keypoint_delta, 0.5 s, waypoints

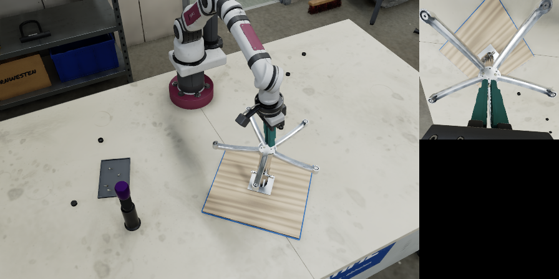R 166 805 701, 14 99 8, -45 -1 89, 5. Camera 1014, 0 75 66, 100 0 0

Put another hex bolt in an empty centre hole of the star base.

R500512500499499504503499496
